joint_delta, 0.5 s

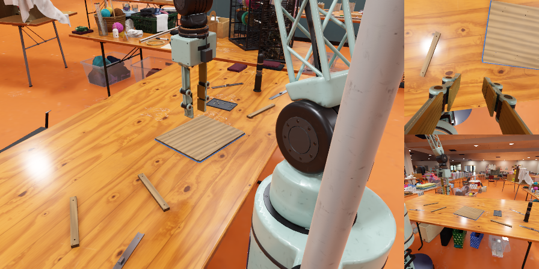R joints 31 20 136 -4 24 -12, 457 -267 268, -1 -3 -100, -25 -97 3, 50. Torso joints 155. Base. Camera -6 592 728, 39 -77 -50, -89 -46 1

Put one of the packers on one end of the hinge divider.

R378517500540484657500 B500500500
